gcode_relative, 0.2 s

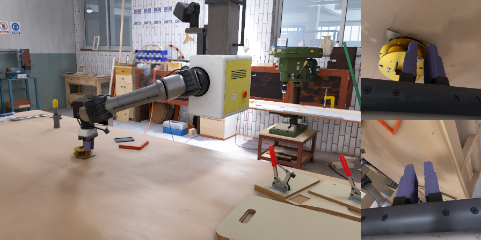R 489 -324 265, -7 60 -80, -34 -77 -54, 14. L 555 351 61, 1 1 -100, -32 95 0, 14. Base. Camera -712 1331 557, 56 -80 -22, -81 -58 1

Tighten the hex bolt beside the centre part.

T2 G91 G1 X3.2 Y-5.0 Z0.2 A0.0 B-0.1 C21.9 S10.8
